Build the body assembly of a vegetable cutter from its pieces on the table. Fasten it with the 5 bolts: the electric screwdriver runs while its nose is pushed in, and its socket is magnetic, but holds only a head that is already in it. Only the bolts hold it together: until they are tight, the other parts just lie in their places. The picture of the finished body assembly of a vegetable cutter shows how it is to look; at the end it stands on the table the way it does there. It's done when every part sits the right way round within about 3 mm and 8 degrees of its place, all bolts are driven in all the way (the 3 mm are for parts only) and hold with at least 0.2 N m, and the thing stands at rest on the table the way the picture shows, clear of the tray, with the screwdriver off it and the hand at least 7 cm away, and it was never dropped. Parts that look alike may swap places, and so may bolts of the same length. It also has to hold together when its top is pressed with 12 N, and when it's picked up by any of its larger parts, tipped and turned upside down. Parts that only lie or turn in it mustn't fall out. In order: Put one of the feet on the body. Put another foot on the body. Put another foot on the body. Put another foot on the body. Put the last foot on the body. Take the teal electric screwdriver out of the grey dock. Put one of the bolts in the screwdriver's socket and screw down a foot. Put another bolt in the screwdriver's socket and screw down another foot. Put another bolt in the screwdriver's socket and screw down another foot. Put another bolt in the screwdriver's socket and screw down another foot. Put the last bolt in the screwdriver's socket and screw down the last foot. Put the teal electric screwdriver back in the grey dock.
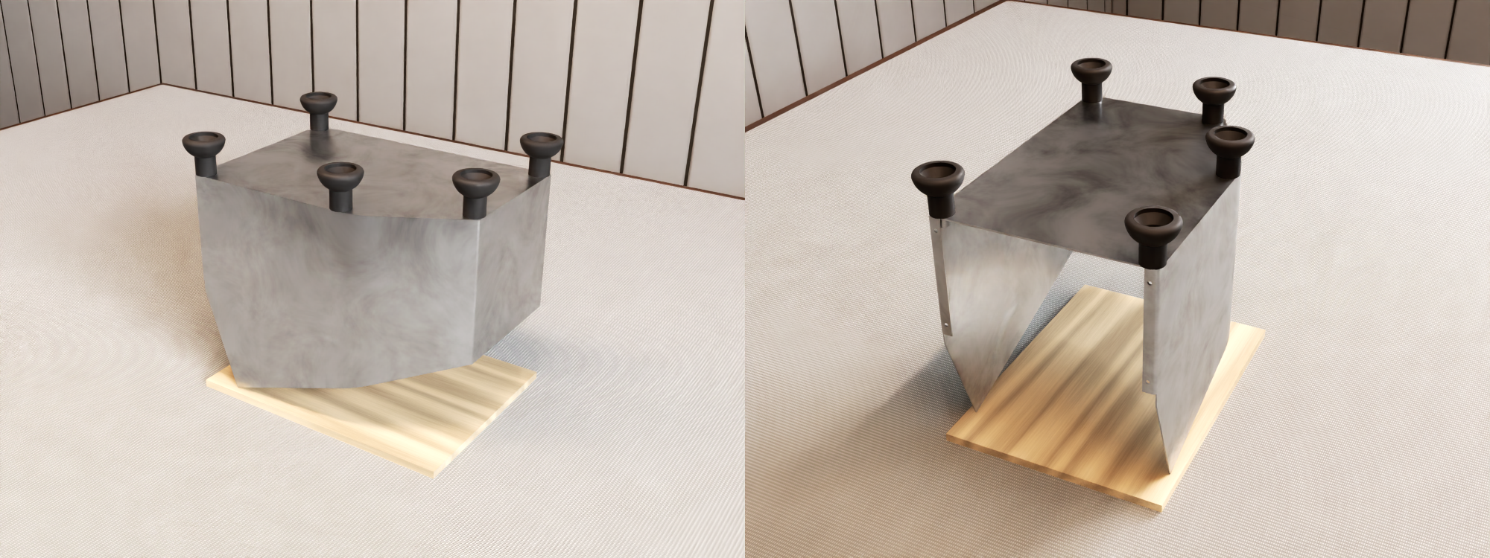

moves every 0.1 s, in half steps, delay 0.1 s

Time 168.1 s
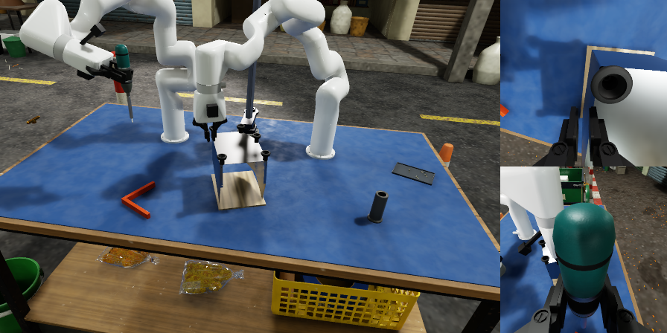C532 R409574487593535485484500401034e409536582 L468628500500600501595500530011e542546574

L492500497
L494500500
L496500500
L496494498e494504504
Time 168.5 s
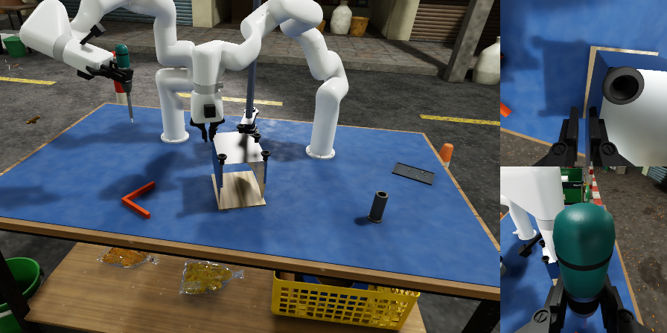C532 R409574487593535485484500401034e409536582 L466628500500600501595500530011e541547574

L498482494
L501470486
L513466465
L515472455
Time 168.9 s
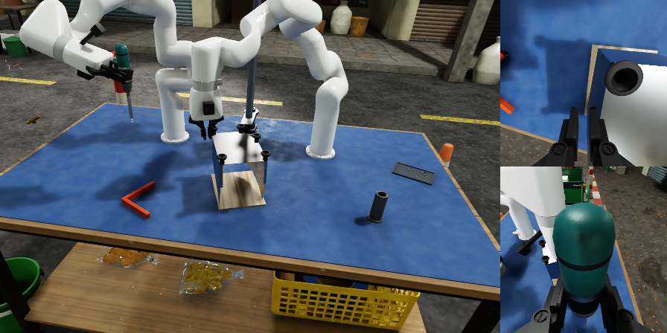C532 R409574487593535485484500401034e409536582 L466624498500600501595500530011e540547573

L515484461
L508496475
L503500486
hold
